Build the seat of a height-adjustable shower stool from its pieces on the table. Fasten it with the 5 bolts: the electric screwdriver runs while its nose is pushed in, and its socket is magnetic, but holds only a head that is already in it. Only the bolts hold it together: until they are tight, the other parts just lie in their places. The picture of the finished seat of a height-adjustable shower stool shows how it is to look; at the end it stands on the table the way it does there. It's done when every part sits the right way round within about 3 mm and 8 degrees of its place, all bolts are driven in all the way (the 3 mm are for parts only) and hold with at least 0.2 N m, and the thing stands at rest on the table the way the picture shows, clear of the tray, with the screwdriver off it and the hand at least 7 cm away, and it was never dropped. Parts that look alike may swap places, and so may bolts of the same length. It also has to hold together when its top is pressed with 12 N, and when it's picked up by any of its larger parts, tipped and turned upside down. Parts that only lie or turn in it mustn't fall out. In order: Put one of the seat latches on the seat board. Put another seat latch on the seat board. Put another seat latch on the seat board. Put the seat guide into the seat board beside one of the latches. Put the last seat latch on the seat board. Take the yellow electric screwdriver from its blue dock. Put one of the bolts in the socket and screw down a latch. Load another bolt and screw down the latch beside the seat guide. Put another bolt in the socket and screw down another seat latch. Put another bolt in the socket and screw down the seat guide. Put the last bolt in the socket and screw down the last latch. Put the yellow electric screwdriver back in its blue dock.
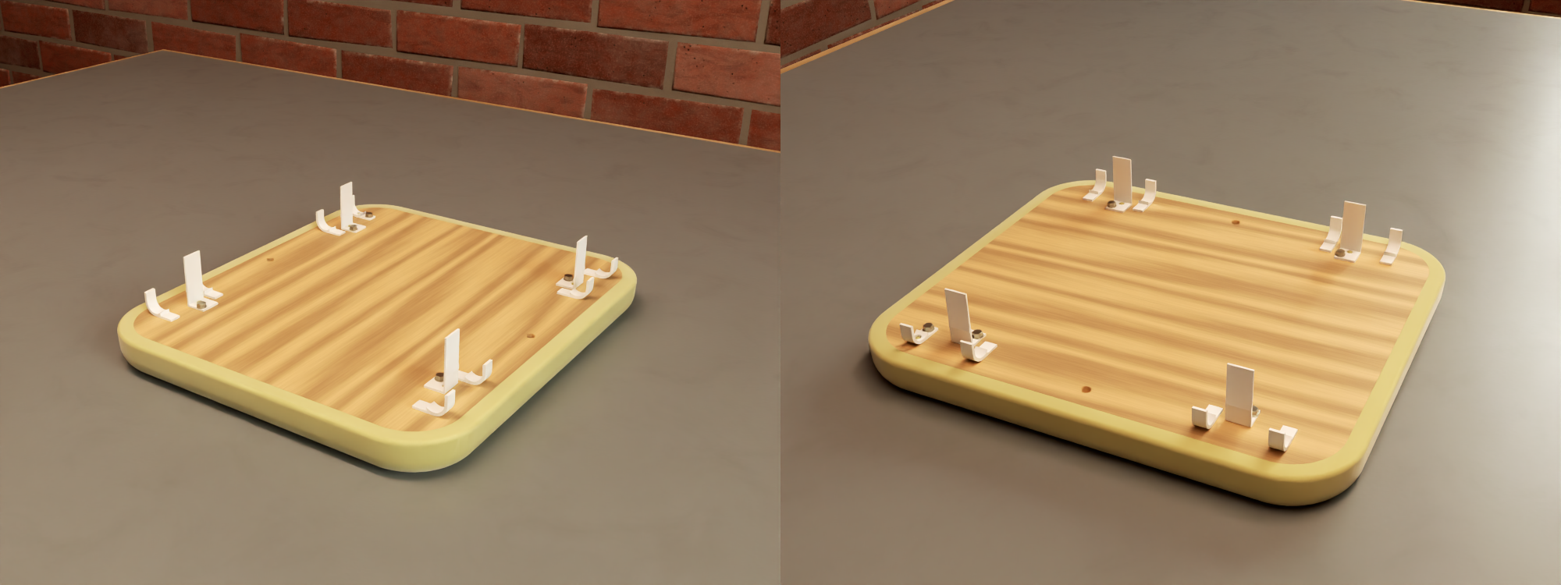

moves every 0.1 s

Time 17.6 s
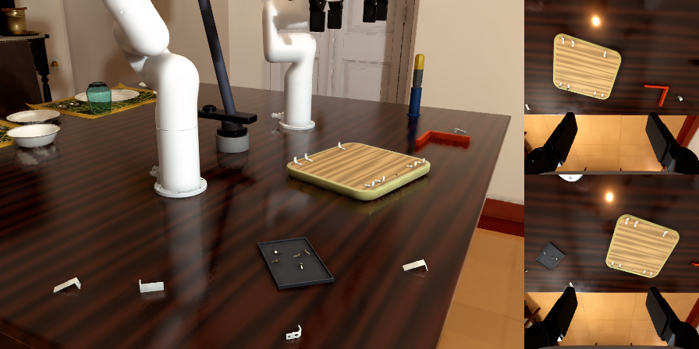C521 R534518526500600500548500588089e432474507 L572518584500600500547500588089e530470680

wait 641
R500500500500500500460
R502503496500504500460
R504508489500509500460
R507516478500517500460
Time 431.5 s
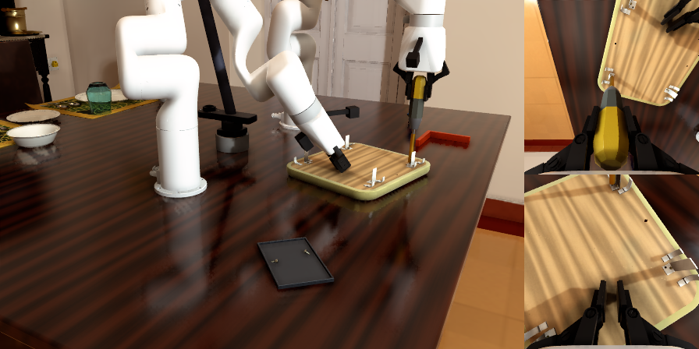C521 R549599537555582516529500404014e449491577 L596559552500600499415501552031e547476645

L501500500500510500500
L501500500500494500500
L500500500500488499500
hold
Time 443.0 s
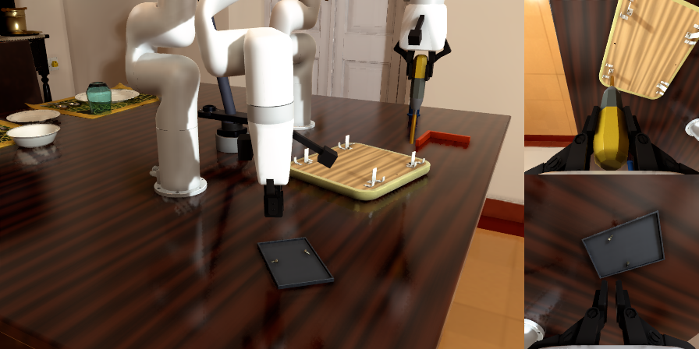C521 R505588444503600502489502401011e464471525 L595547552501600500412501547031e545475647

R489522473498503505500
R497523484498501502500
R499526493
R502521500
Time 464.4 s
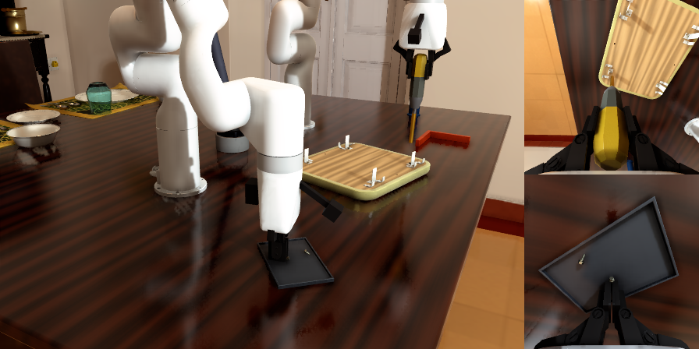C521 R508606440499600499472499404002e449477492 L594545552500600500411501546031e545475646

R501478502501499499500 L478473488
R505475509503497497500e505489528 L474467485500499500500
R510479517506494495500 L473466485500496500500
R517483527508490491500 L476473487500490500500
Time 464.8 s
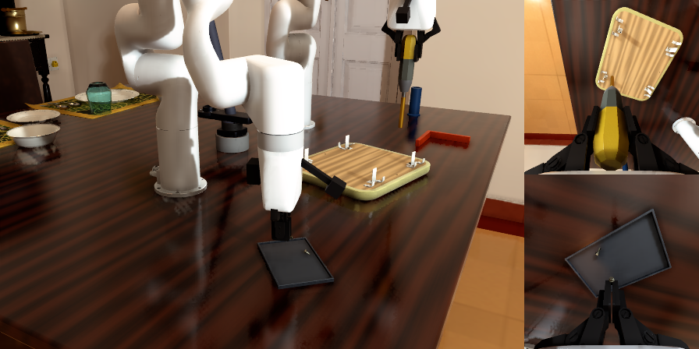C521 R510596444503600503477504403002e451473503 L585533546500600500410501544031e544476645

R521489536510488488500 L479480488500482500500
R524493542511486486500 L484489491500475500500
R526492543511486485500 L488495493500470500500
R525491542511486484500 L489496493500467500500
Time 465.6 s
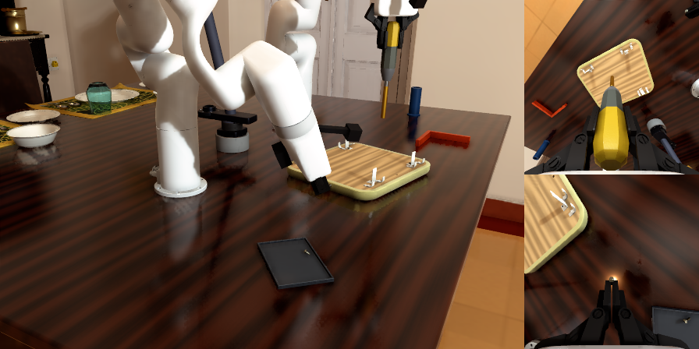C521 R531589479536585538524530408002e433477497 L572527539500600500408500462031e542477640

R526491544508488480500 L488498493500465500500
R526491543507489480500 L488497493500466500500
R526491544506489479500 L487497493500465500500
R525491544505490479500 L488497494500467500500
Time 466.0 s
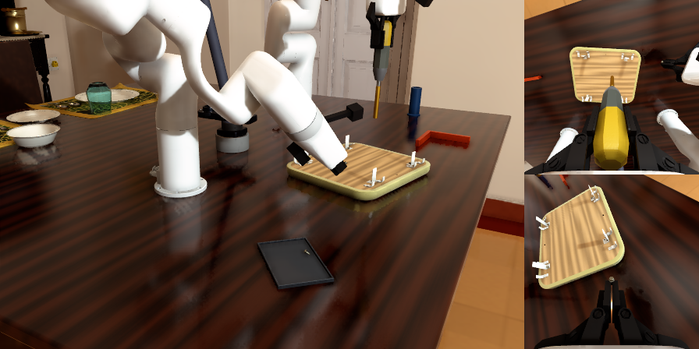C521 R541585497551568553548529417002e425489482 L567526536500600500438500422031e541478637

R525492544505491478500 L488497494500468500500
R525492543505493478500 L490497495500473499500
R524492542504493478500 L494498497501481499500
R524491541504494478500 L497498498500489500500
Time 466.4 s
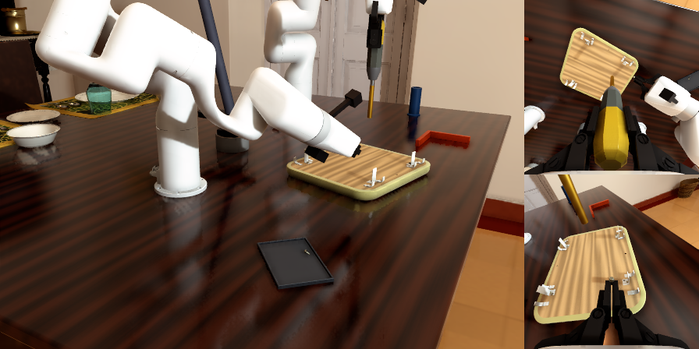C521 R552582515561546565566516426002e425509464 L562525534500600501472501404031e540479635

R523492538503495479500 L499498499500495501500
R519493532503497483500
R513495523502498487500
R508497513501499492500
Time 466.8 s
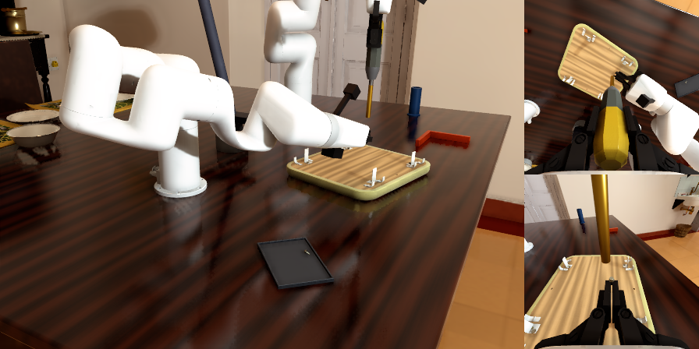C521 R560579529566526570572502431002e433531454 L562525534499600501477500403031e540480635

L500499500
hold
R500500500
hold
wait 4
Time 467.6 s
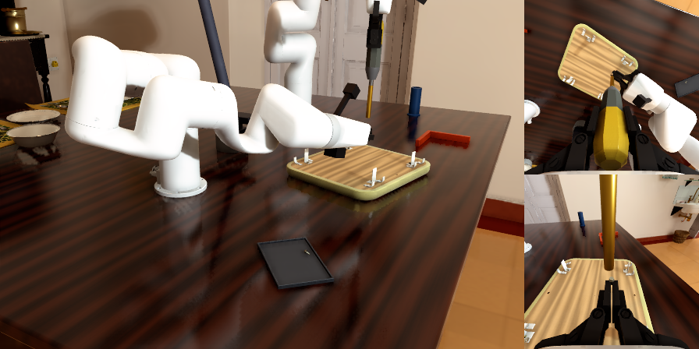C521 R561578530567524570573500431002e434534453 L562525534499600501477500403031e540480635

hold
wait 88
L501501500
L503506500
L503509500
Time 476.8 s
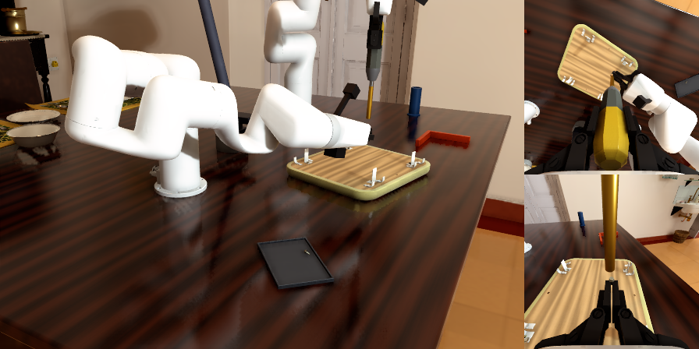C521 R561578530567524570573500431002e434534453 L563527533499600500477500403031e540479635

L502508500
R500499500 L500505500
L500504500
L500503500
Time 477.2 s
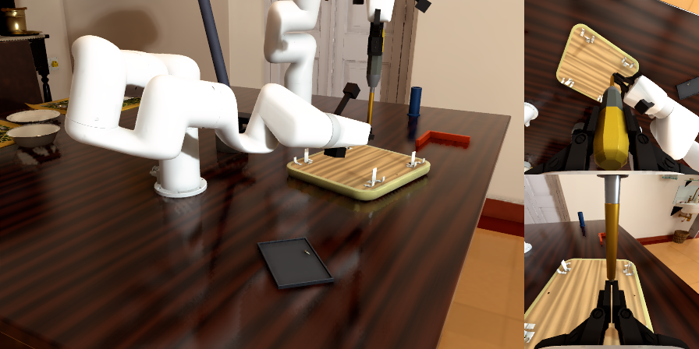C521 R561578530567524570573500431002e434534453 L563530533499600501477500403031e540479635

L500501500
hold
hold
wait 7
L500500500500502500500
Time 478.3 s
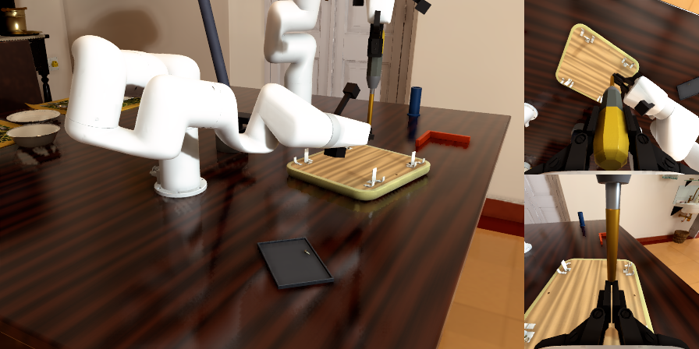C521 R561578530567524570573500431002e434534453 L563530533499600500477500403031e540479636

L500500500500512500500
L500500500500524500500
L500499500500530500500
L500499500500530500500
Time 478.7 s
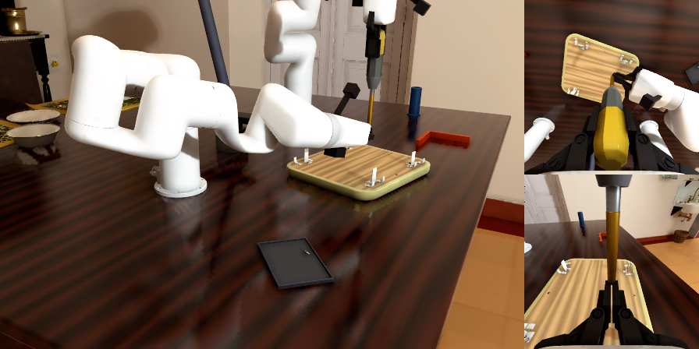C521 R561578530567524570572500431002e434534453 L563531533500600501450500413031e540479636

L500499500500531500500
L500499500500531500500
L501499500500531500500
L500499500500531500500
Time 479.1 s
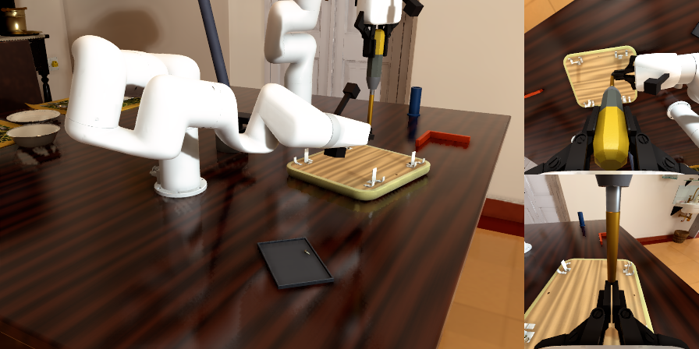C521 R561578530567524570572500431002e434534453 L563531533500600500417500445031e541479636

L500499500500530500500
L500499499500530500500
L499499499499530500500
L499499500499527500500
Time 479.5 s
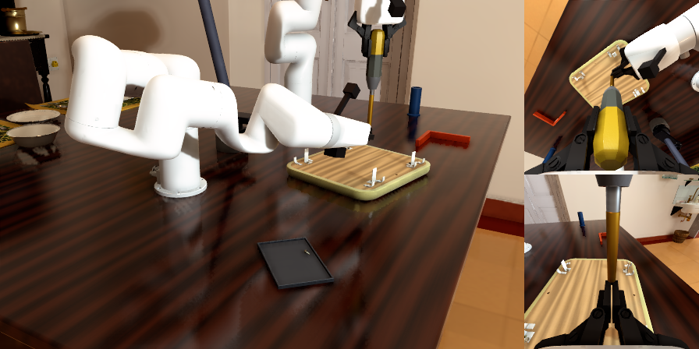C521 R561578530567524570572500431002e434534453 L563531533501600500401501486031e542479636

hold
L500499499500500500500
hold
hold
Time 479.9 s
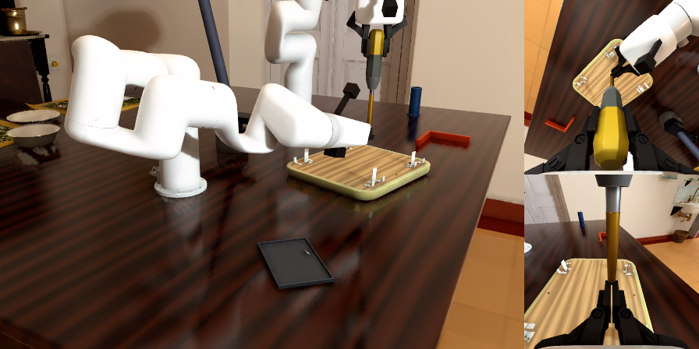C521 R561578530567524570572500431002e434534453 L563531533501600500400501496031e542479636

R500500500
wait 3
L500499500499500500500
hold
R500500501500500500514
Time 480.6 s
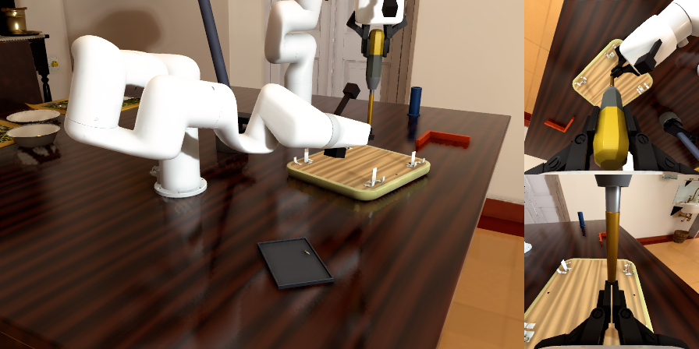C521 R561578530567524570572500431002e434534453 L563531533501600500400501496031e542479637

R500500501500500500508
hold
hold
L500499500
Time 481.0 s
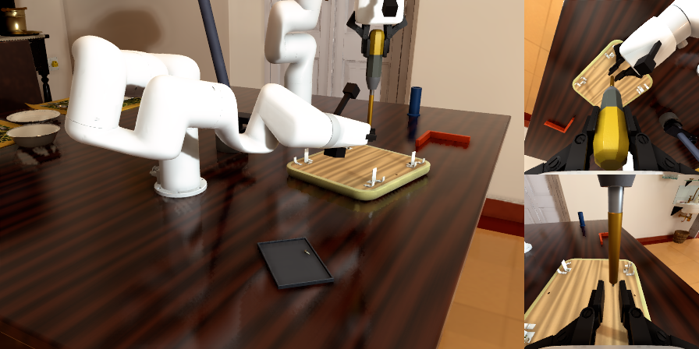C521 R561578531567524570573500431019e434534453 L563531533501600499400501496031e542479637

hold
hold
hold
hold
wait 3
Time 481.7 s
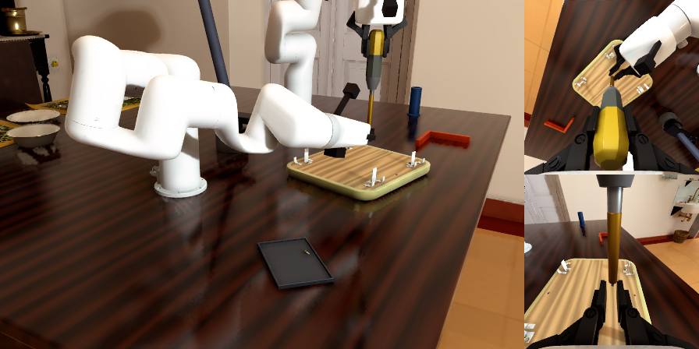C521 R561578531567524570572500431014e434534453 L563531533501600499400501496031e542479637

hold
hold
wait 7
R499500499
R497500497 L501497501
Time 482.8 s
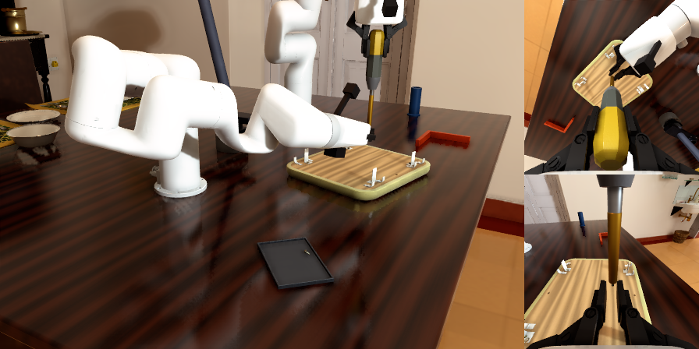C521 R561578530567524570572500431014e434534453 L563531533501600499400501496031e542479637

R494499493 L502495502
R488497487 L505492506
R482494481 L508492511
R479494481498501503500 L511496521
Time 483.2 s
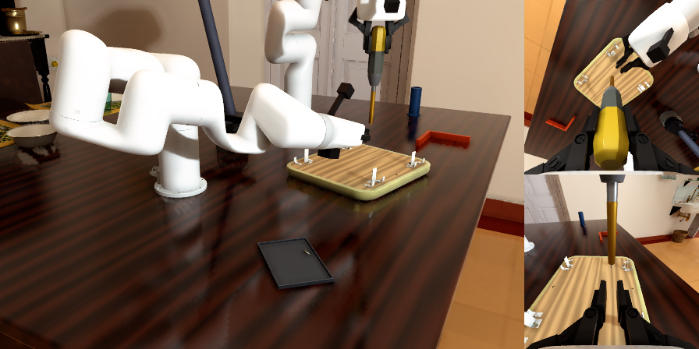C521 R556577525567524570572500431014e425531457 L565529536501600499400501496031e541478639

R480495486496503507500 L510502530
R486500498493507514500 L505508540500499500500
R492507510490511520500 L500513547
R497511521487514523500 L498516549
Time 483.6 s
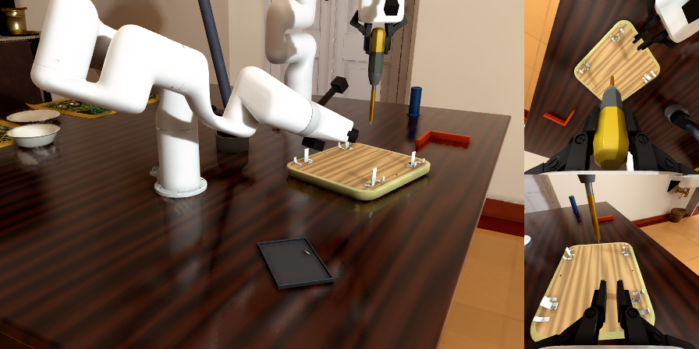C521 R550577524567543560565506424014e422512465 L567532551501600499400501495031e536472654

R500514524485517524500 L497517551
R501515526485519522500 L498516551500499500500
R501515526485520520500 L497516551
R499519522487517515500 L498516549501499500500
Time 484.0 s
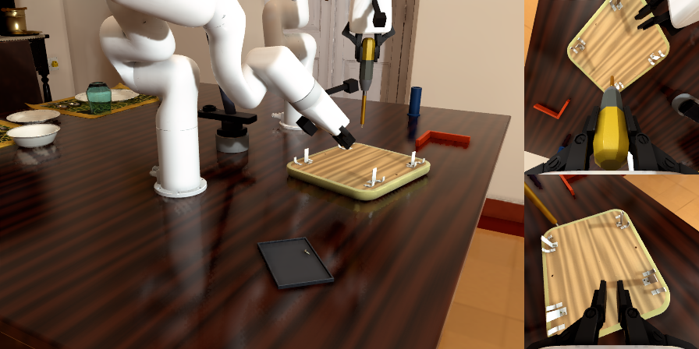C521 R549583533560574531540506409014e447480487 L566540573501600499400501494031e525470672

R499523517490512510500 L497517547
R499525507494507505500 L498517537
R501524503497503502500 L497517525
R500522500 L498513513500500500500
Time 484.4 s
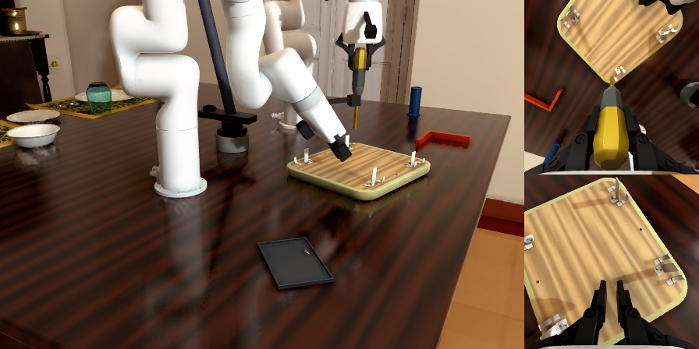C521 R549593537555582517529500404014e465474504 L565548589501600499400501493031e517472684

R500517500 L500509505
R499512500 L500504500
R500507501 L500501500
R500504500
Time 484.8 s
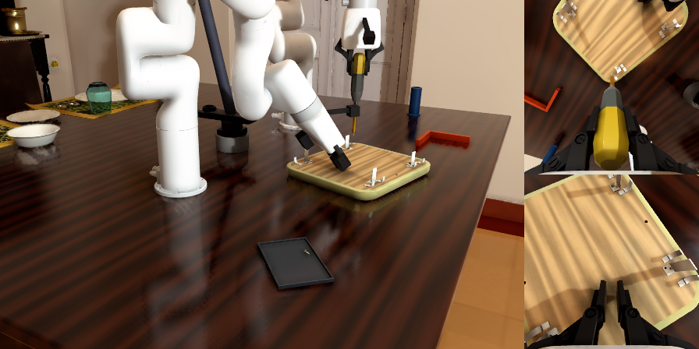C521 R549599538555582516529500404014e474477501 L565550590501600499400501493031e516472685

R500502500
hold
R500501501
hold
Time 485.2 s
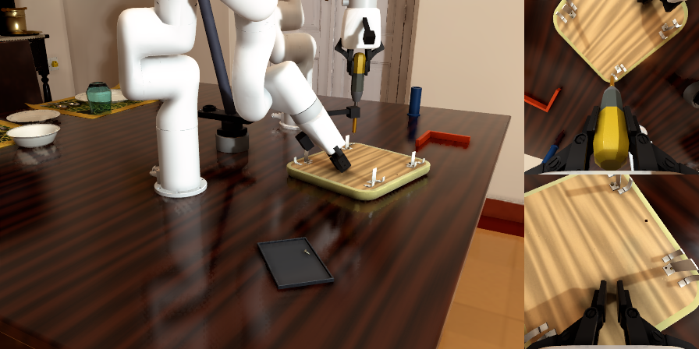C521 R549599537555582516529500404014e475478501 L565550590501600499400501493031e517472685

hold
hold
hold
hold
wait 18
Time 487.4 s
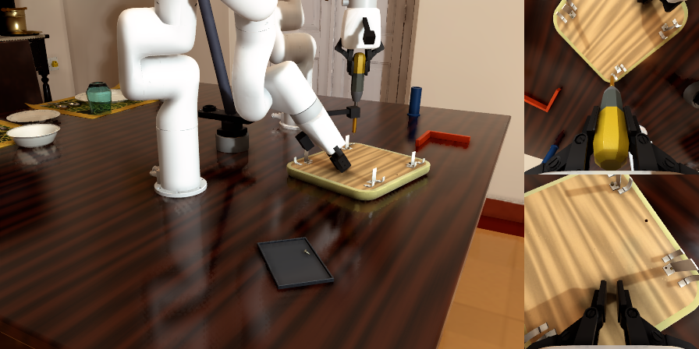C521 R549599537555582516529500404014e475478501 L565550590501600499400501493031e517472685

hold
hold
hold
hold
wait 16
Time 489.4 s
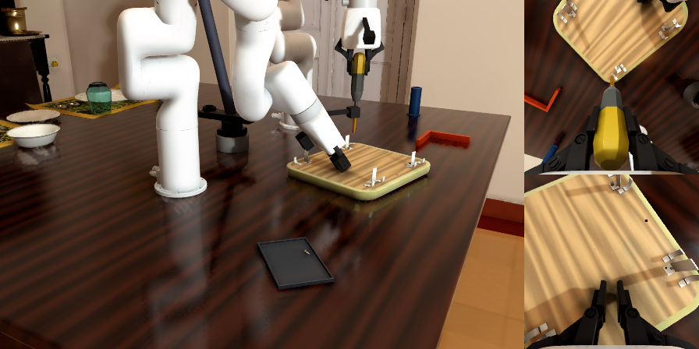C521 R549599537555582516529500404014e475478501 L565550590501600499400501493031e517472685

hold
hold
hold
hold
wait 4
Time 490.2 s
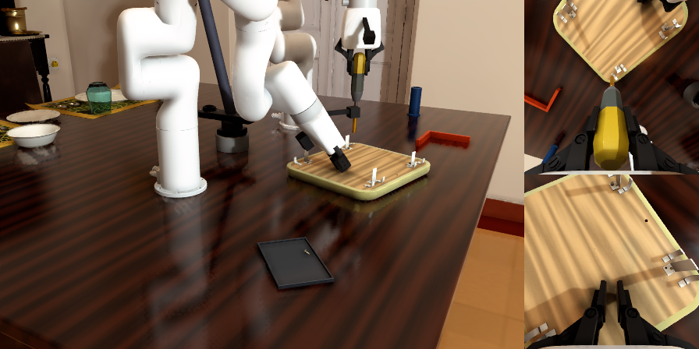C521 R549599537555582516529500404014e475478501 L565550590501600499400501493031e517472685

hold
hold
hold
hold
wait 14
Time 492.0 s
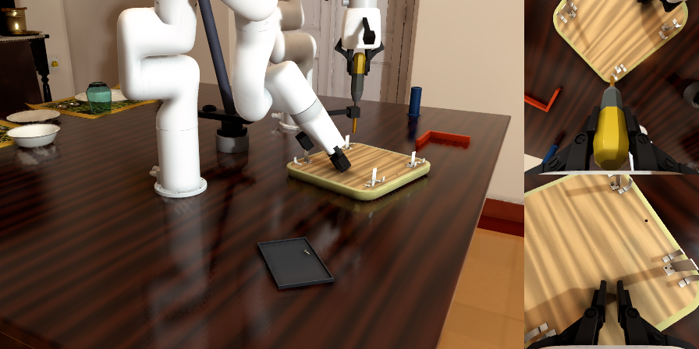C521 R549599537555582516529500404014e475478501 L565550590501600499400501493031e517472685

hold
hold
hold
hold
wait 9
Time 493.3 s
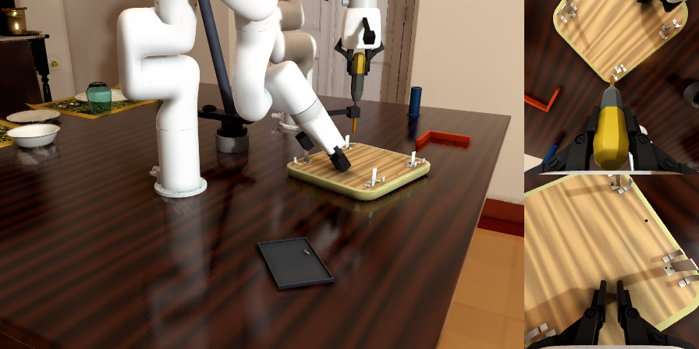C521 R549599537555582516529500404014e475478501 L565550590501600499400501493031e517472685

hold
hold
hold
hold
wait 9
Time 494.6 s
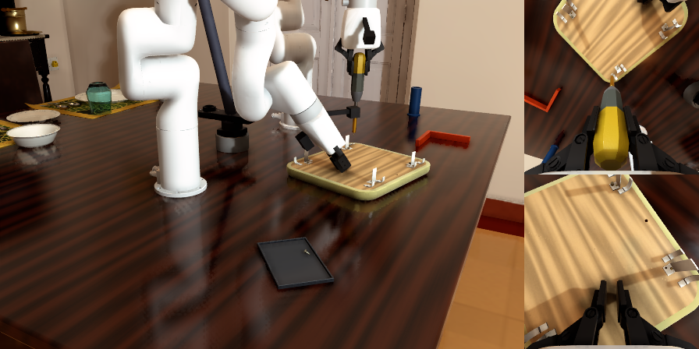C521 R549599537555582516529500404014e475478501 L565550590501600499400501493031e517472685

hold
hold
hold
L500502500
L500506501
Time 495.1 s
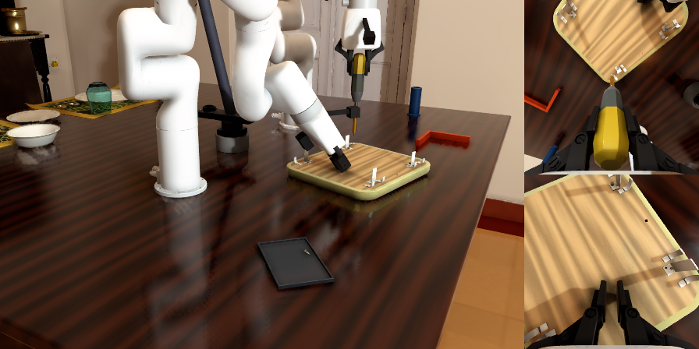C521 R549599537555582516529500404014e475478501 L565551590501600499400501493031e517472684

L499510501
L499511500
L500510500
L501507500
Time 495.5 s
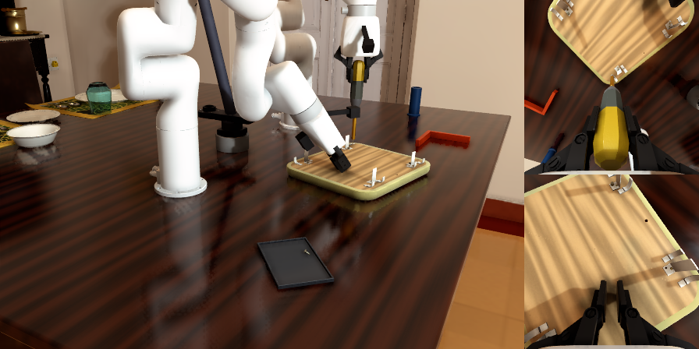C521 R549599537555582516529500404014e475478501 L565556590501600499400501494031e517472684

L501504500
L501504500
hold
L500501500
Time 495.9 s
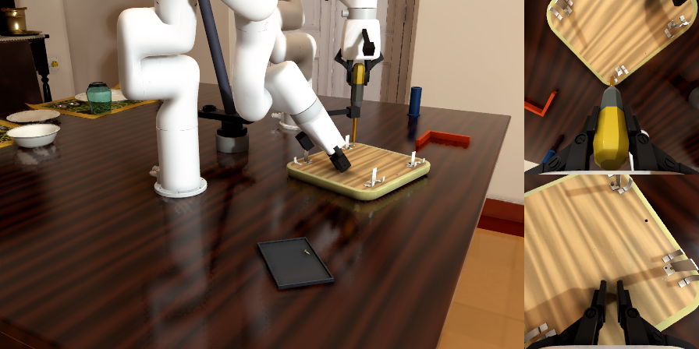C521 R549599537555582516529500404014e475478501 L565557590501600499400501493031e517471683

hold
hold
hold
hold
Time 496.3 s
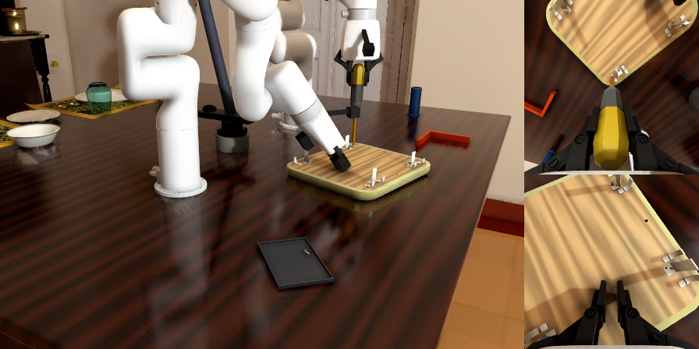C521 R549599537555582516529500404014e475478501 L565558590501600499400501493031e517471683

hold
hold
hold
hold
hold
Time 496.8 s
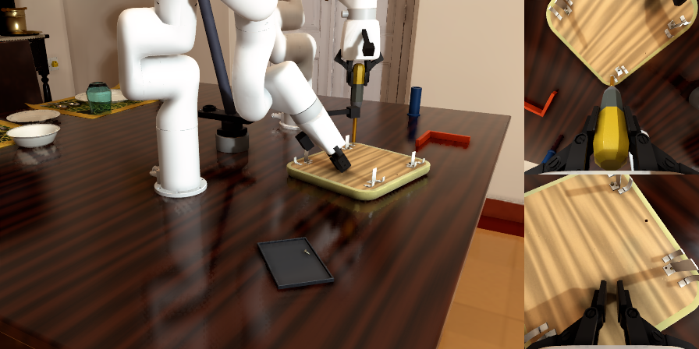C521 R549599537555582516529500404014e475478501 L565558590501600499400501493031e517472683

L500500500
L500500500500507500500
L500501500500515500500
L500500499500519500500
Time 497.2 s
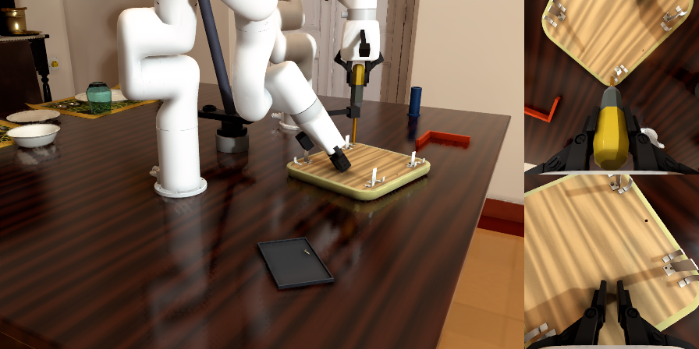C521 R549599537555582516529500404014e475478501 L565558590501600499400501507031e518471683

L500500499500519500500
L500500500500520500500
L501500501500518500500
L500500501500505500500
